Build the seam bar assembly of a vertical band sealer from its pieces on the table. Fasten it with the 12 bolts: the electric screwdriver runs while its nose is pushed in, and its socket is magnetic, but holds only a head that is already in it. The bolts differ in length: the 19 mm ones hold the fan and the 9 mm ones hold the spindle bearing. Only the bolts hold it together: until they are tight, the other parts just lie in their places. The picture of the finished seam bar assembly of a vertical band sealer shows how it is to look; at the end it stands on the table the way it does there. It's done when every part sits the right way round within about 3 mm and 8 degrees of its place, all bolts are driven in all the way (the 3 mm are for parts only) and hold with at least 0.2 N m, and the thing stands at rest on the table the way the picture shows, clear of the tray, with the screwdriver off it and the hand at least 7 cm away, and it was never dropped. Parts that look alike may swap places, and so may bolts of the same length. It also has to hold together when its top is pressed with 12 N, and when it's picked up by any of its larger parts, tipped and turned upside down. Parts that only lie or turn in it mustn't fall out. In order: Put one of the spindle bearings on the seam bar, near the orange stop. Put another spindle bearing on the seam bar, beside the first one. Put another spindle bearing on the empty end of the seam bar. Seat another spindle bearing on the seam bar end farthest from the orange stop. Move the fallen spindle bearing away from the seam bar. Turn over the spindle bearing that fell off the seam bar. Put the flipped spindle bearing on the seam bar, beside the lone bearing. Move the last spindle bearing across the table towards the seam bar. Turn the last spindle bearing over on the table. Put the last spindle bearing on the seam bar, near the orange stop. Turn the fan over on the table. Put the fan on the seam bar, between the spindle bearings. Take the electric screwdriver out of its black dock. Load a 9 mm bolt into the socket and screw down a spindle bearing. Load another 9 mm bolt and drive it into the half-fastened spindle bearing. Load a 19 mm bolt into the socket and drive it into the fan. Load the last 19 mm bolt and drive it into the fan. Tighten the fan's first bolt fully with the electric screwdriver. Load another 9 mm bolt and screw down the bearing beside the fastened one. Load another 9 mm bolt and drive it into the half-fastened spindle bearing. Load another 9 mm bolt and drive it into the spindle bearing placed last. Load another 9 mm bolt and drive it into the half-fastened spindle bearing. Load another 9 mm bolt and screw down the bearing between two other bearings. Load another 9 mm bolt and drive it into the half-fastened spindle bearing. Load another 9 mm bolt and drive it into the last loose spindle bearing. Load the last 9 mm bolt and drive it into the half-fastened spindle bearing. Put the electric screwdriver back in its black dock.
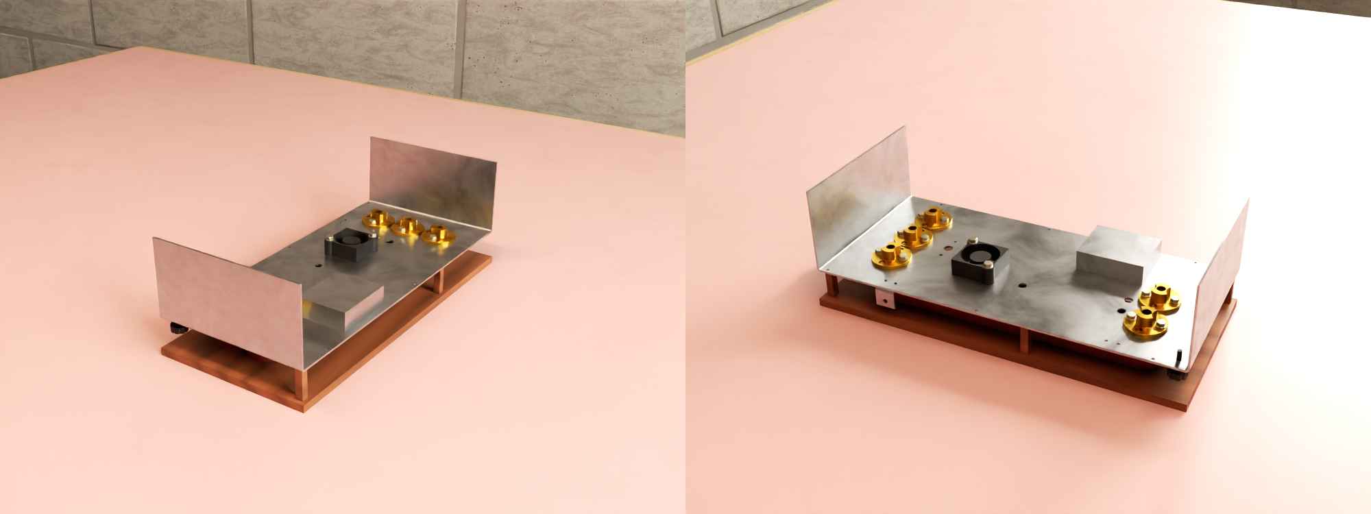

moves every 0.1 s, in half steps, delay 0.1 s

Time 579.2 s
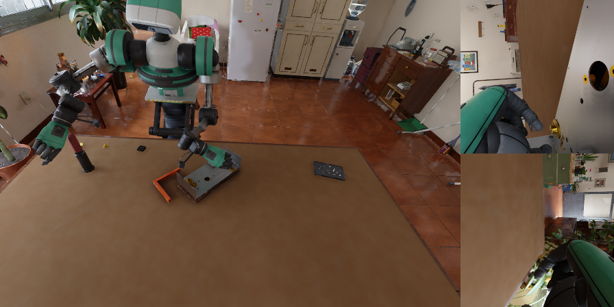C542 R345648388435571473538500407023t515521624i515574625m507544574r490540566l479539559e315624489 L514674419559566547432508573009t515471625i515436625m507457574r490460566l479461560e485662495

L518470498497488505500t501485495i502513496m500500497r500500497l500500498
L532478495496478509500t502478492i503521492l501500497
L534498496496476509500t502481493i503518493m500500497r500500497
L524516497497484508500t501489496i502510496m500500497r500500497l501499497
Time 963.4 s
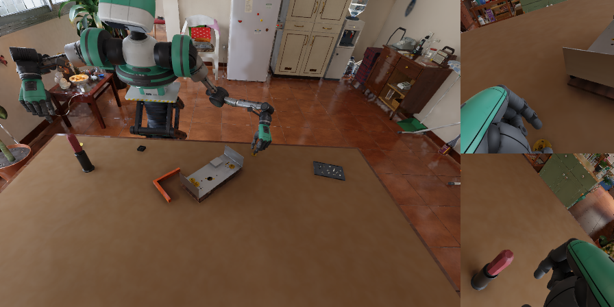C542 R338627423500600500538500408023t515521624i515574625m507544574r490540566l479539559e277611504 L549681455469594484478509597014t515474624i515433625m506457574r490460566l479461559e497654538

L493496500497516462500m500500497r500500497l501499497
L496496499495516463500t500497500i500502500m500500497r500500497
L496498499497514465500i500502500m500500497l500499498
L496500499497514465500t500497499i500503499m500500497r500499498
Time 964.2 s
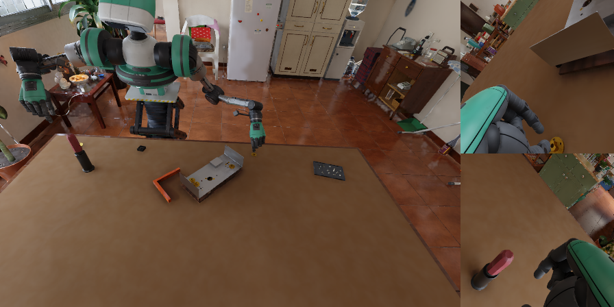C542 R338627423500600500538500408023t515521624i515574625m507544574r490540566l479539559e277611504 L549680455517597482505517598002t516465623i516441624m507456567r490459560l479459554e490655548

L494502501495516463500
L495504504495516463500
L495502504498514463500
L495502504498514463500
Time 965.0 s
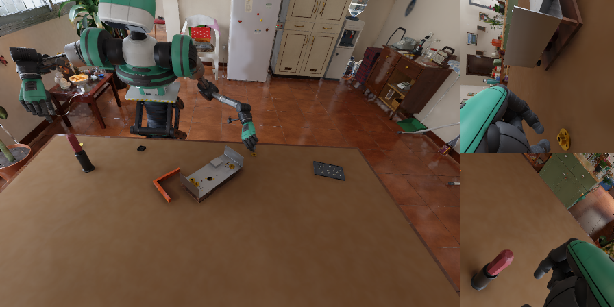C542 R338627423500600500538500408023t515521624i515574625m507544574r490540566l479539559e277611504 L548680455558576471533510594002t516465623i516441624m507455566r490458559l479459554e481655557

L496504502498514467500
L499502502498508477500
hold
hold
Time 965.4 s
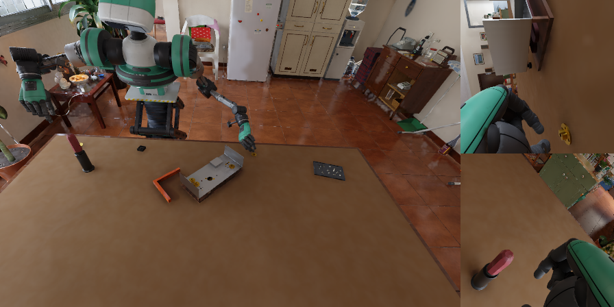C542 R338627423500600500538500408023t515521624i515574625m507544574r490540566l479539559e277611504 L548681456571562465542504591002t516465623i516441624m507455566r490458559l479459554e478653562

hold
L500500500
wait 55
Lm500501501
Lt499502501i499498501m500500502r500500502l500500502
L500504500500504500500t499504501i499495501m500501508r500501507l500502506
L504514501500508500500t500498500i500501500m500500506r500501505l500502504
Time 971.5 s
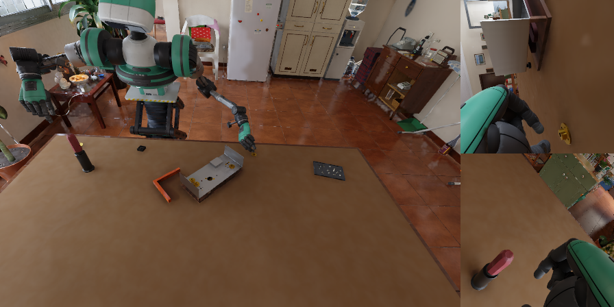C542 R338627423500600500538500408023t515521624i515574625m507544574r490540566l479539559e277611504 L548681456571561465542504591003t516466623i516440624m507456568r490459561l478459555e478653562

L507520500499510502500t501491498i501508498m500500501r500501500l501500500
L506518502t501487496i502512496m500500497r500500497
L503514499t499505502i499496502m499500502r500500502l500500502e499502497
L500512500t499510503m499500502r500500502
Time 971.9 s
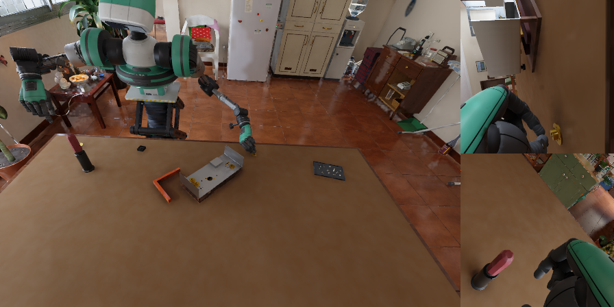C542 R338626423500600500538500408023t515521624i515574625m507544574r490540566l479539559e277611504 L549684456569561461546504588000t516459622i517446622m507456571r490460563l479460557e481651564

L498508499m500500502r500500502l500500502
L499506502m500500502r500500501
L499504502t500501500i500499500l501500500
Lm500500501
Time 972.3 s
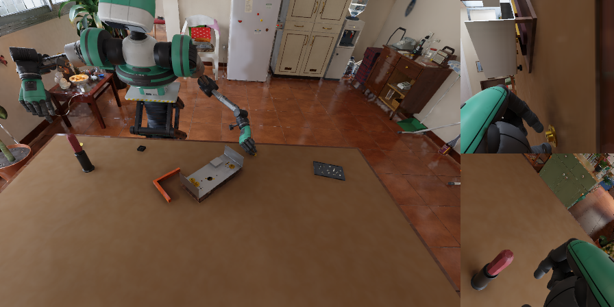C542 R338627423500600500538500408023t515521624i515574625m507544574r490540566l479539559e277611504 L549686456569561461547504588006t515469625i515438626m506457574r490460566l479460559e480652563

L500500500
hold
hold
hold
hold
L500500500
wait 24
L502504501
L502506501
L502506501
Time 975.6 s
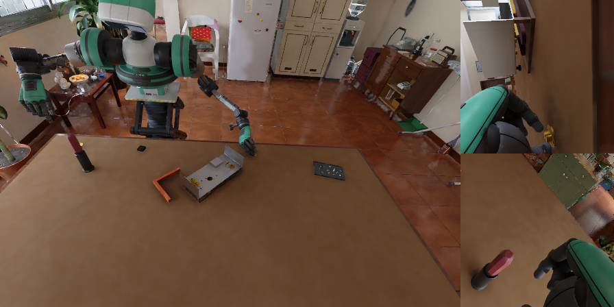C542 R338627423500600500538500408023t515521624i515574625m507544574r490540566l479539559e277611504 L549686456569561461546504588007t515469624i516438626m506457575r490460566l479461560e480652563

L500504500
hold
L500502500
L501502498
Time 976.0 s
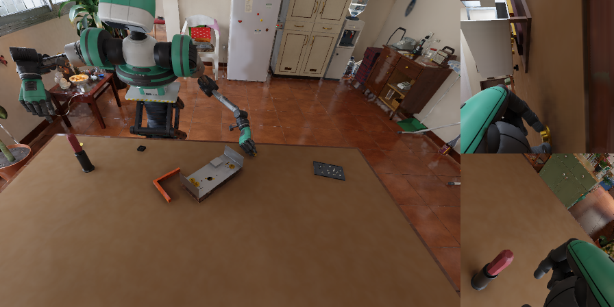C542 R338627423500600500538500408023t515521624i515574625m507544574r490540566l479539559e277611504 L549687456569561461547504588007t515469624i516438626m506457575r490460566l479461560e481652563

hold
hold
L500502500
hold
hold
hold
Lt501500500
hold
hold
Lt502499500
Li499500499
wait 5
Lt503500500i499499501
hold
hold
hold
hold
Li500501500
hold
hold
hold
Li500501499
hold
hold
Lt503499500
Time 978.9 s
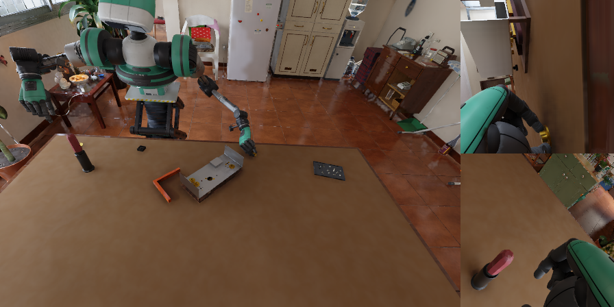C542 R338627423500600500538500408023t515521624i515574625m507544574r490540566l479539559e277611504 L549688456569561461547504588007t515469624i516438625m506456575r490460566l479461560e481652563

Li500499500
hold
hold
hold
hold
hold
hold
hold
Lt504499500
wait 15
Lt503500500
hold
hold
Lt502498500
Lt501494499i500504499m500500498r500500499l500500499
Lt501491498i501507498m500500497r500500497l500500497
Lm500500497
Lt501495498i500504499m500500497r500500497l501500497
Lt501497499i500502500m500500497r500500497
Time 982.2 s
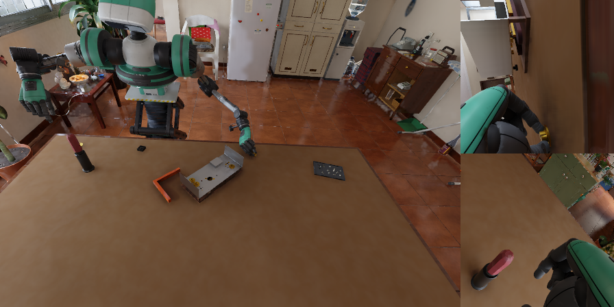C542 R338627423500600500538500408023t515521624i515574625m507544574r490540566l479539559e277611504 L549688456569561461546504588002t514466624i516440624m506456572r490460563l479460557e481652563

Lt501498500i500501500m500500497l500500498
Lt501499500r500499498l500499499
Li500499500r500499500
Lt502499500m500500501r500499501l500500501
Lt502500500i500499500m500500502r500500502l500501502
Lm500500502r500500502
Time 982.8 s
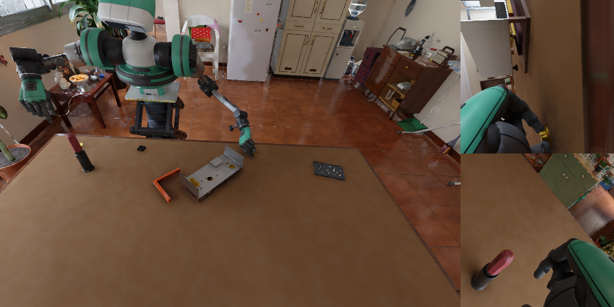C542 R338626423500600500538500408023t515521624i515574625m507544574r490540566l479539559e277611504 L549688456569561461546504588004t514467624i516439625m507456569r490459562l479460556e481652563

Lt501500500i500499500m500500502r500500502l500500502
hold
L500500500t501499500i500501500
L500496500t501497500i500502500l501500500
Lm500500499r500500499l501500499
L498496499m500500498r500500498l500500498
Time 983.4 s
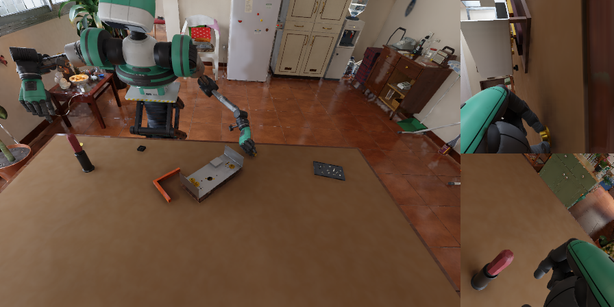C542 R338627423500600500538500408023t515521624i515574625m507544574r490540566l479539559e277611504 L549687456569561461546504588004t514466624i516439625m507456571r490459563l479460557e481652563

L498498499l500500499
L497500501t500499500
L500502500i500501500m500500501r500500501
L500504500l500500501
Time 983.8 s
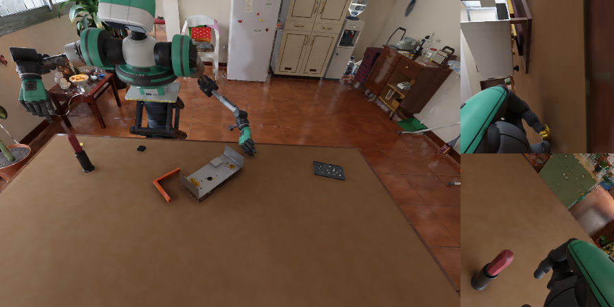C542 R338627423500600500538500408023t515521624i515574625m507544574r490540566l479539559e277611504 L549687456569561461547504588003t515466624i516439625m507456570r490459562l479460556e480652563

Lm500500502r500500502
Lt501500500l500500501
L502502501
Lm500500501l501501501
Li500501500
Lr500500501
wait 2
Lm499500501
Li500501500
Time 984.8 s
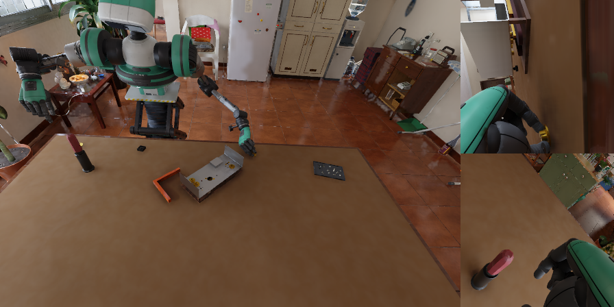C542 R338627423500600500538500408023t515521624i515574625m507544574r490540566l479539559e277611504 L549688456569561461547504588003t514466624i515439626m506456573r490459565l479461558e480652563

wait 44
L500502500t501497499i500504499
Lt502492497i502508497m500500498r500500498l500499499
Lt502488496i502512496m500500497r500500497l500500497
Li502512496m500500497
L499502502m500500497r500500497l501500498
Lm500500497r500500497l501499498
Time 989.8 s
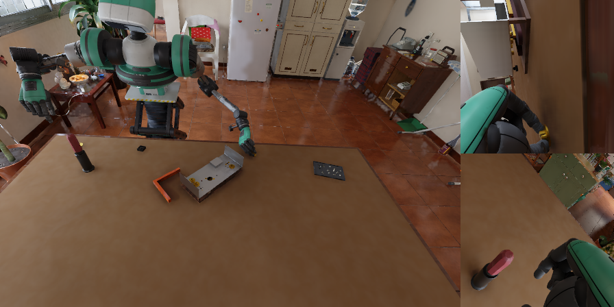C542 R338627423500600500538500408023t515521624i515574625m507544574r490540566l479539559e277611504 L549688456569561461546504588001t514464624i516440625m506456570r490459562l479461556e480652563

Lm500500497l500499498
Lm500500497r500500497l500500498
Lm500500497l500499498
Lm500500497r499499498
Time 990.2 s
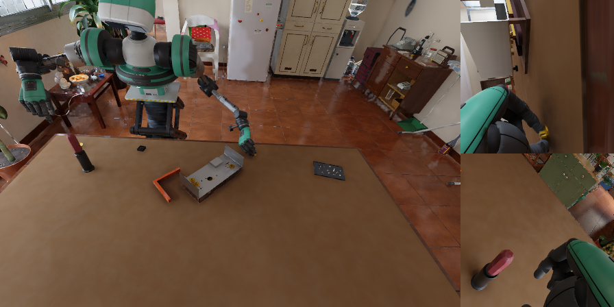C542 R338627423500600500538500408023t515521624i515574625m507544574r490540566l479539559e277611504 L549688456569561461546504588001t514464624i516440625m506456566r491459558l479460553e480652563

Lm500500497l500499499
Lm500499498r500499499l500499499
Lr500499499
hold
Lr500499499
hold
Lt503490497i502510496
L500498500t502493498i501508497
L500496500t502494498i501507498
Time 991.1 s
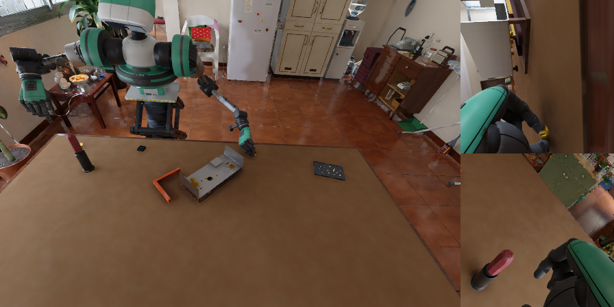C542 R338627423500600500538500408023t515521624i515574625m507544574r490540566l479539559e277611504 L549688456569561461546504588002t514464624i516440625m506455563r490457556l478458551e480652563

L500494500t502495499i501506499
L500492500t501496499i500505499m500500501r500500501l500500501
Lm500501502
Lt500496499i500504499r500501502l500501502
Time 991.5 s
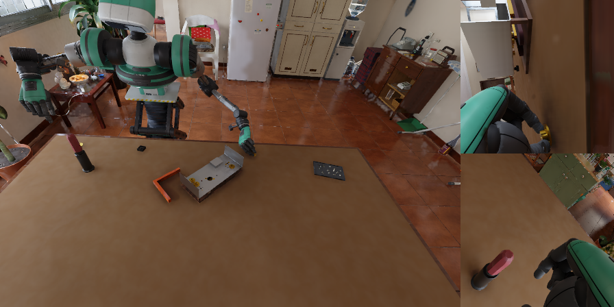C542 R338627423500600500538500408023t515521624i515574625m507544574r490540566l479539559e277611504 L549687456569561461546504588003t515465624i516440625m506455563r490457556l478458551e480651563

Lm500501502
Lt500497499m500500502r500500502
Lm500500502l501500501
Lr500500501
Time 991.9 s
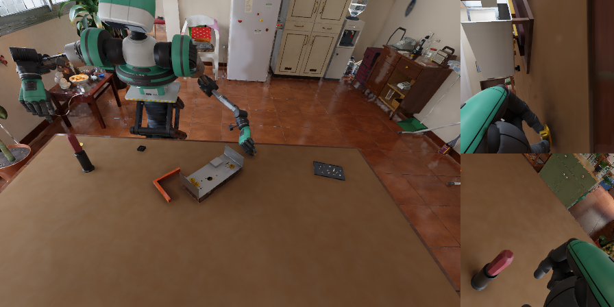C542 R338626423500600500538500408023t515521624i515574625m507544574r490540566l479539559e277611504 L549687456569561461547504588002t515465624i515440625m506456566r490458559l478459553e480651563

Lm500500501
Li500503499m500500501l500501501
hold
Lm500500501r500500501
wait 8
Lt500497499
hold
Li501504499
hold
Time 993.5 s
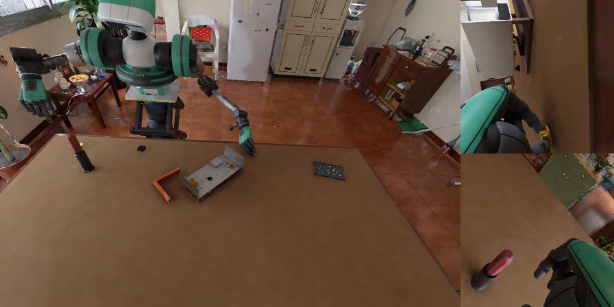C542 R338627423500600500538500408023t515521624i515574625m507544574r490540566l479539559e277611504 L549687456569561461547504588002t515465624i515440625m506456568r490458560l479460555e480651563

hold
hold
Li500503499
hold
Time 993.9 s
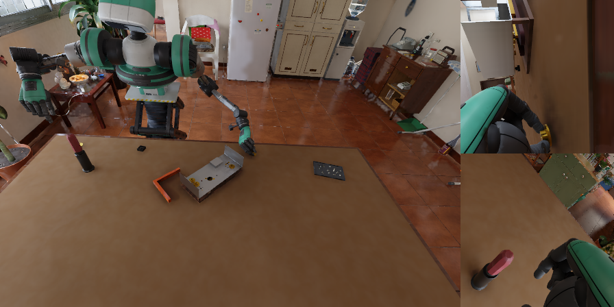C542 R338627423500600500538500408023t515521624i515574625m507544574r490540566l479539559e277611504 L549687456569561461547504588002t515465624i516440625m506456568r490458560l479460555e480651563

hold
hold
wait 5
Lt499497499
hold
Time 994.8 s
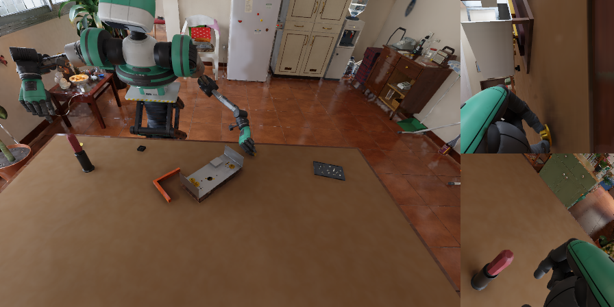C542 R338627423500600500538500408023t515521624i515574625m507544574r490540566l479539559e277611504 L549687456569561461547504588002t515465624i516440625m506456568r490458560l479460555e480651563

hold
Lt501497500
hold
hold
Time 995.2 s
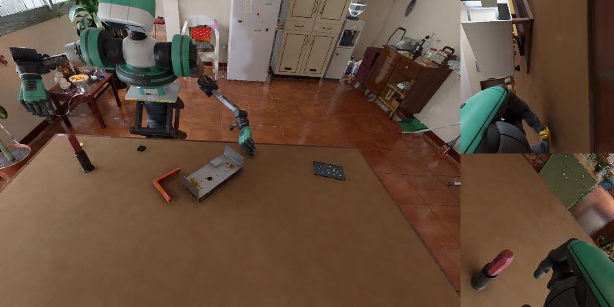C542 R338627423500600500538500408023t515521624i515574625m507544574r490540566l479539559e277611504 L549687456569561461547504588003t514465624i516440625m506456568r490458560l479460555e480651563

Lt500496499i500504499
L500502500
L500506500
L500506500
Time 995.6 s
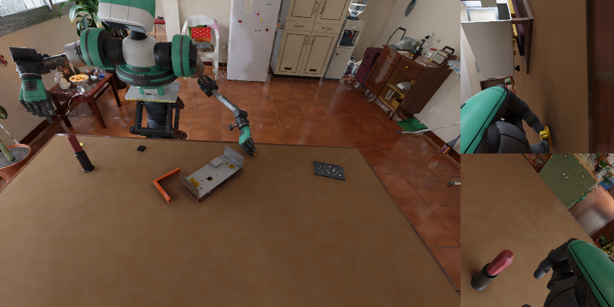C542 R338627423500600500538500408023t515521624i515574625m507544574r490540566l479539559e277611504 L549687456569561461546504588002t514465624i516440625m506456568r490458560l479460555e480651563

Lt501496499
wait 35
Li501503499
hold
hold
hold
Lt502496499
hold
hold
hold
hold
hold
hold
hold
hold
hold
hold
hold
hold
hold
hold
hold
hold
hold
hold
hold
hold
hold
hold
hold
hold
hold
hold
hold
hold
hold
Li500502500
Lt501499500i500501500
Lt500501500i500499500
Lt500502500
Lt500502500i500498500
Lt500502500i500498500
Li500497500
Lt501502500
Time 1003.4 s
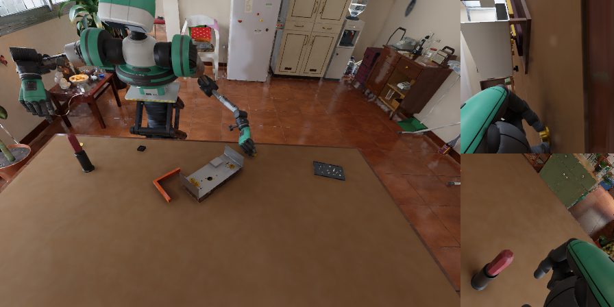C542 R338627423500600500538500408023t515521624i515574625m507544574r490540566l479539559e277611504 L549688456569561461547504588006t514468624i516437625m506456568r490458560l479460555e480652563

hold
L500498500
L500496500
L500496500
L498496499t500501500i500502500m500500501
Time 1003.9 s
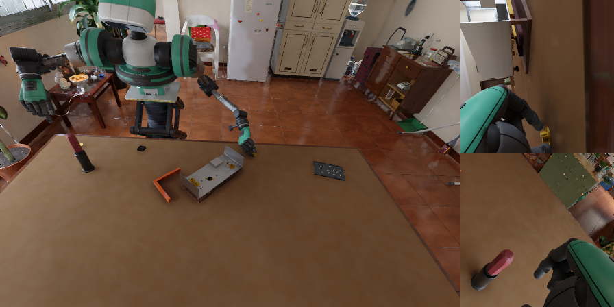C542 R338627423500600500538500408023t515521624i515574625m507544574r490540566l479539559e277611504 L548687456569561461547504588008t515469624i516436625m506456568r490458560l479460555e480651563

L498496499i499501500m500500502r500500502l500500502
Lm500501504l500500503
Lm500500505
Lm500500504r500501504l500501503
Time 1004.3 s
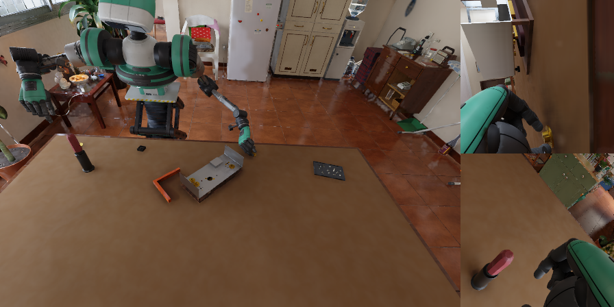C542 R338627423500600500538500408023t515521624i515574625m507544574r490540566l479539559e277611504 L548687455569561461547504588008t515470624i515437625m506457571r490458562l478460557e480652563

Lt501495499i501504499r500501503
Lt501491498i501509498m500500498r500501500l501500499
Lt502488496i502512496m500500497r499500497
Lt501494498i501506498m500500497l501499497
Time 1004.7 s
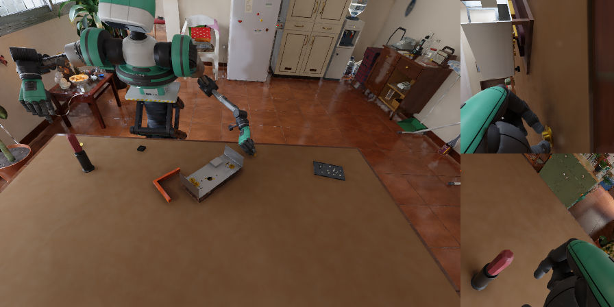C542 R338627423500600500538500408023t515521624i515574625m507544574r490540566l479539559e277611504 L548687455569561461547504588003t515466623i516440624m506457573r490459565l479461559e480652563

Lt501496499i501503499m500500497r500500497
Lt501499500i500501500m500500497r500500497l500500498
Lm500500497l500500498
Lt501499500m500500497r500499497l500500498
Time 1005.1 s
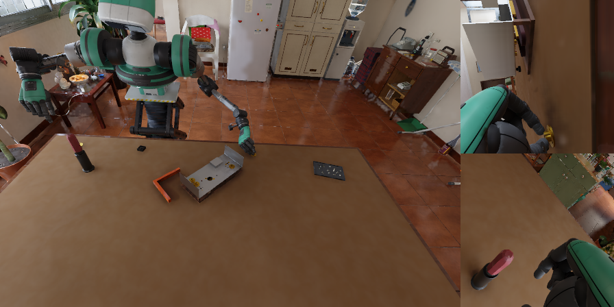C542 R338627423500600500538500408023t515521624i515574625m507544574r490540566l479539559e277611504 L548686455569561461547504588000t515463622i516443624m507457568r490459560l479460555e480652563

Lt501501501i500499501r500499498l500499498
Lt501502501r500499500l500499500
Lt501502501i500498501m500500501r500500502l500500501
Lt501502501m500500503r500500503l501501502
Li499499500m500500504r500501503l501501502
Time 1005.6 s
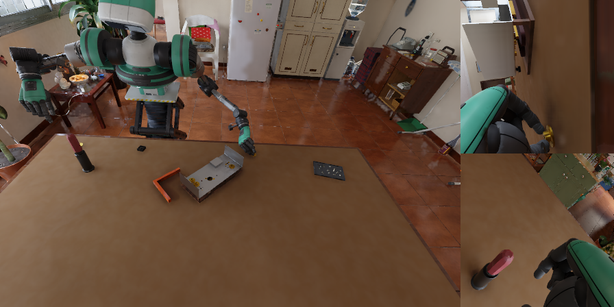C542 R338627423500600500538500408023t515521624i515574625m507544574r490540566l479539559e277611504 L548686455569561461547504588001t514465623i516441625m507457566r490459559l478459554e480652563

Li499501500l500500502
Lt500499500i500501500m500500502r500500502l500500502
Lm500500502
Lr500500502l500500501
Ll500500501
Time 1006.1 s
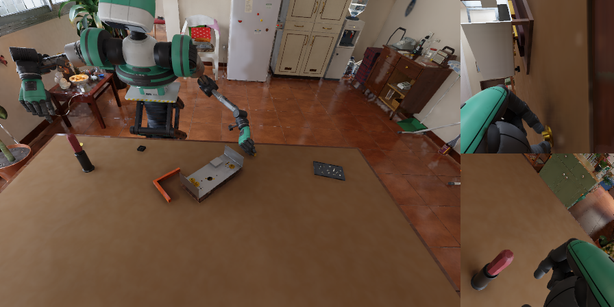C542 R338627423500600500538500408023t515521624i515574625m507544574r490540566l479539559e277611504 L548687455569561461547504588003t515466624i516440625m507457571r490459563l479460557e480652563

Lm499500501
hold
hold
hold
hold
Lm500500501l500500501
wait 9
L500502500
L500504500
L500504500
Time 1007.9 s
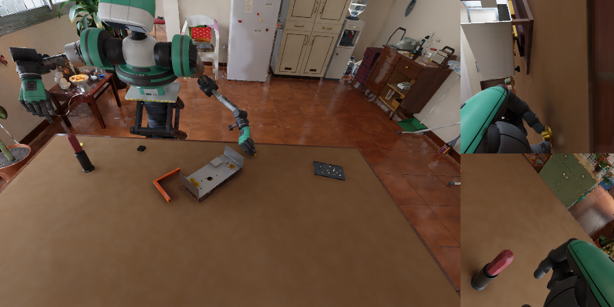C542 R338627423500600500538500408023t515521624i515574625m507544574r490540566l479539559e277611504 L548687455569561461547504588003t515466624i516440625m506457573r490459565l478460559e480652563

L501504498
L501504498
hold
hold
hold
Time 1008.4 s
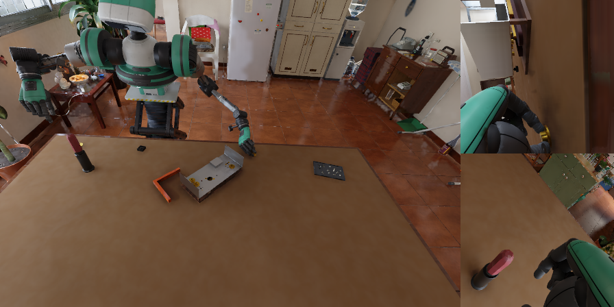C542 R338627423500600500538500408023t515521624i515574625m507544574r490540566l479539559e277611504 L548688455569561461546504588003t514467624i516440625m506457573r490459565l478460559e480652563

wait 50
Lt502497499i500502499
L500502500t502493498i500507498m500500499r500500499l501500499
Lt503488497i502511497m500500497r500500497l501500497
Lt503487496i502512496
Lm500500497r500500497l500500498
L499502502i502512496m500500497r500500497l500500498
Lm500500497l500499498
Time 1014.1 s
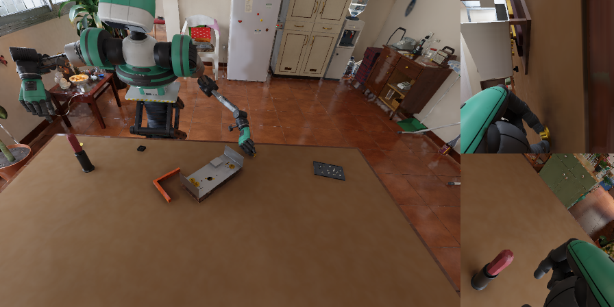C542 R338627423500600500538500408023t515521624i515574625m507544574r490540566l479539559e277611504 L548688455569561461546504588001t514465624i516441625m506457571r490459562l479460556e480652563

Lm500500497r500499497l500499498
Lm500500497l500499498
Lm500500497r500499498l500499498
Lm500500497r499499498l500499498
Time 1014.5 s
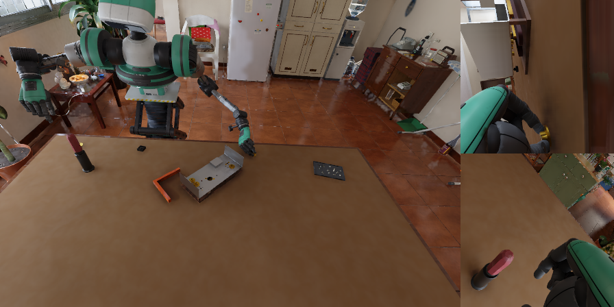C542 R338627423500600500538500408023t515521624i515574625m507544574r490540566l479539559e277611504 L548688455569561461546504588001t515465624i516441625m506456566r490459558l479459553e480652563

Lm500499498
Lr500499499
Lm500499499
hold
hold
hold
hold
hold
hold
Lt504488497
hold
hold
Lt503488496
hold
hold
hold
hold
hold
hold
Lt504488496
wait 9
L500500500t503490497i501511496
L498498499t504492498i501509497
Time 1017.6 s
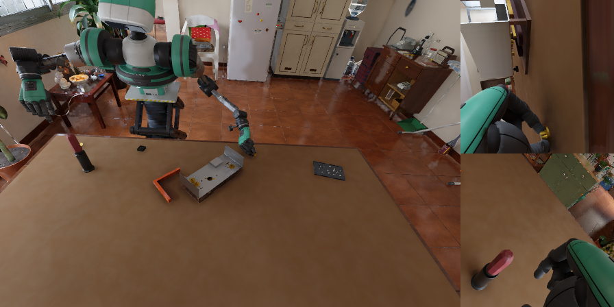C542 R338627423500600500538500408023t515521624i515574625m507544574r490540566l479539559e277611504 L548688456569561461546504588002t515465624i516441625m506455563r490457556l478458551e480652563

L497490501t504493498i501508498
L499468502502498501500t503494498i501506498
L501444503505498503500t501494498m500500501r500500501l500500501
L501418498514496507500t499495498i500505498m500500502e523500487
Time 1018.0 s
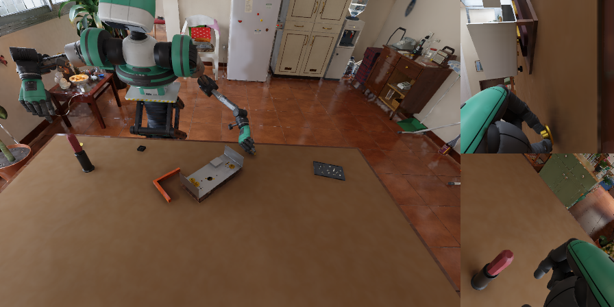C542 R338627423500600500538500408023t515521624i515574625m507544574r490540566l479539559e277611504 L548685456569562461546504589002t518465624i516441626m506455563r490457556l478458551e480651564

L502406494521492512500t499495499m500501503r500501502l501501502
L494400484526484512500t500496499
L479406474527478510500t500496499m500500502r500500502
L456426458524474507500i501504499
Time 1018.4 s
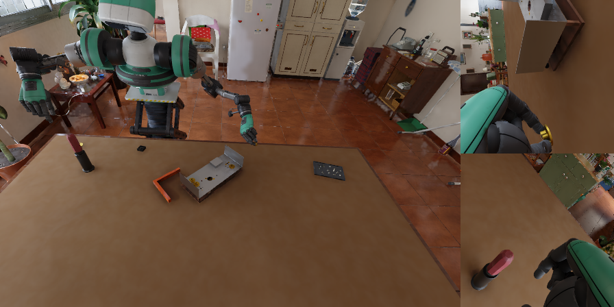C542 R338626423500600500538500408023t515521624i515574625m507544574r490540566l479539559e277611504 L547666454566571476540494592002t517466624i516441625m506456566r490458558l479459553e488651559

L437452444521470504500l500500501
L426478434516466498500m500500501r500501501
L421494431511466495500
L420502432503466492500
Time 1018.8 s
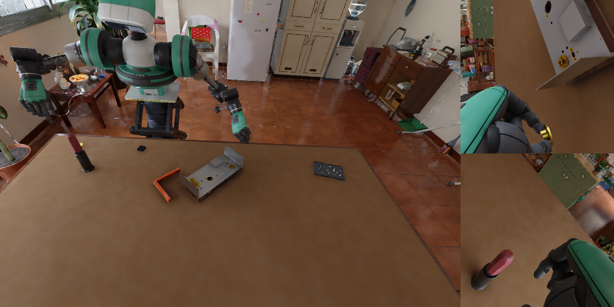C542 R338627423500600500538500408023t515521624i515574625m507544574r490540566l479539559e277611504 L535658444567574500520482596003t517465624i516440625m506456567r490459560l479459554e500650544

L422502436499466490500t499496499m500500501
L427502444493466488500e493514406
L437506451490466486500
L451520462487468487500l500501501
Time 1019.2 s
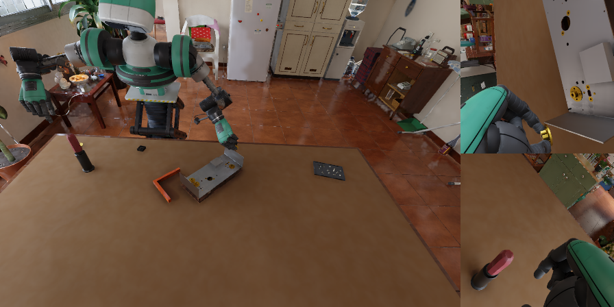C542 R338627423500600500538500408023t515521624i515574625m507544574r490540566l479539559e277611504 L520658432571569516495482598002t516465624i516440625m506456568r490459560l479459554e503652525

L466534472486470486500
L481548485483472486500
L491556492481472485500
L495558497483476486500
